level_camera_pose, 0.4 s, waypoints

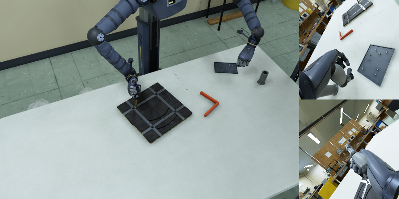R -27 1176 1045, 79 -13 -60, -62 -19 -76, 0, tips 66 95 80, 21 34 65, 6 30 59, -11 26 54, -28 40 71. L 568 1295 1367, 0 100 0, 61 0 79, 1, tips 18 -35 106, 19 -59 108, 7 -43 74, -10 -40 66, -22 -39 59. Base. Camera 1369, 0 77 64, 100 0 0
R493794511579487440438481424000t500500500i500500500m500500500r500500500l500500500 L642824592500600500561500579001t500500500i500500500m500500500r500500500l500500500 B500500500

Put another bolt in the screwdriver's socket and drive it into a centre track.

R493795511578486440438481424000t498501500i500500498m500502500r500501498l500500498 L642824591500600500561500579000m500499500
